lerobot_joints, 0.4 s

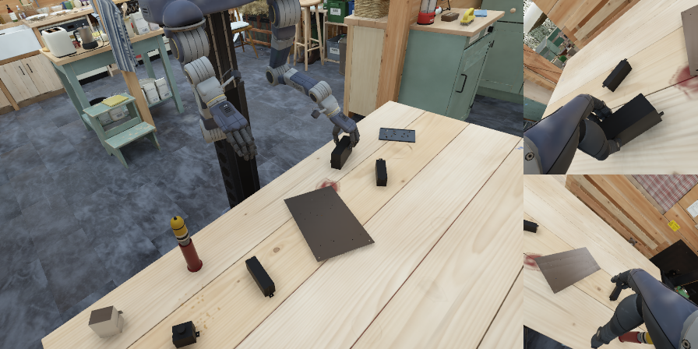R joints 8 7 17 141 14 -113 -16, 339 -261 1051, -1 0 -100, 100 0 -1, 96, tips 15 -12 123, 21 106 124, 4 106 125, -13 107 122, -28 104 102. L joints -21 -19 11 107 -15 -55 33, 378 208 819, 0 0 -100, -96 -27 0, 33, tips 15 -22 124, 21 -70 125, 4 -70 126, -13 -70 122, -28 -69 109. Torso joints 676. Base. Camera 1007 -695 1562, -63 47 -62, 66 74 -12
{"right_j1.pos": 7.6, "right_j2.pos": 6.8, "right_j3.pos": 17.5, "right_j4.pos": 140.9, "right_j5.pos": 14.1, "right_j6.pos": -112.7, "right_j7.pos": -15.9, "right_grip.pos": 100, "right_thumb_x.pos": 14.9, "right_thumb_y.pos": -11.9, "right_thumb_z.pos": 123.1, "right_index_x.pos": 21.1, "right_index_y.pos": 105.6, "right_index_z.pos": 124.2, "right_middle_x.pos": 3.9, "right_middle_y.pos": 106.2, "right_middle_z.pos": 125.3, "right_ring_x.pos": -12.6, "right_ring_y.pos": 106.7, "right_ring_z.pos": 121.6, "right_little_x.pos": -28.2, "right_little_y.pos": 104.3, "right_little_z.pos": 102.2, "left_j1.pos": -21.5, "left_j2.pos": -19.4, "left_j3.pos": 11.1, "left_j4.pos": 106.7, "left_j5.pos": -15.2, "left_j6.pos": -55.4, "left_j7.pos": 32.8, "left_grip.pos": 34, "left_thumb_x.pos": 14.9, "left_thumb_y.pos": -22.4, "left_thumb_z.pos": 124.2, "left_index_x.pos": 20.7, "left_index_y.pos": -70.2, "left_index_z.pos": 125.1, "left_middle_x.pos": 4.5, "left_middle_y.pos": -70.4, "left_middle_z.pos": 125.6, "left_ring_x.pos": -12.5, "left_ring_y.pos": -70.3, "left_ring_z.pos": 121.8, "left_little_x.pos": -27.7, "left_little_y.pos": -69.1, "left_little_z.pos": 109.5, "t1.pos": 675.5, "forward.pos": 0.0, "left.pos": 0.0, "turn_left.pos": 0.0}

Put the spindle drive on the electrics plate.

{"right_j1.pos": 7.7, "right_j2.pos": 6.7, "right_j3.pos": 17.5, "right_j4.pos": 141.0, "right_j5.pos": 14.2, "right_j6.pos": -112.7, "right_j7.pos": -16.0, "right_grip.pos": 100, "right_thumb_x.pos": 14.9, "right_thumb_y.pos": -11.9, "right_thumb_z.pos": 123.1, "right_index_x.pos": 21.1, "right_index_y.pos": 105.6, "right_index_z.pos": 124.3, "right_middle_x.pos": 3.9, "right_middle_y.pos": 106.2, "right_middle_z.pos": 125.3, "right_ring_x.pos": -12.6, "right_ring_y.pos": 106.7, "right_ring_z.pos": 121.6, "right_little_x.pos": -28.2, "right_little_y.pos": 104.3, "right_little_z.pos": 102.2, "left_j1.pos": -21.3, "left_j2.pos": -18.9, "left_j3.pos": 11.3, "left_j4.pos": 111.8, "left_j5.pos": -14.2, "left_j6.pos": -60.6, "left_j7.pos": 30.8, "left_grip.pos": 19, "left_thumb_x.pos": 15.1, "left_thumb_y.pos": -54.3, "left_thumb_z.pos": 113.2, "left_index_x.pos": 19.9, "left_index_y.pos": -51.8, "left_index_z.pos": 120.0, "left_middle_x.pos": 4.9, "left_middle_y.pos": -60.4, "left_middle_z.pos": 122.6, "left_ring_x.pos": -12.6, "left_ring_y.pos": -66.1, "left_ring_z.pos": 120.8, "left_little_x.pos": -27.6, "left_little_y.pos": -67.1, "left_little_z.pos": 109.1, "t1.pos": 675.6, "forward.pos": 0.0, "left.pos": 0.0, "turn_left.pos": 0.0}
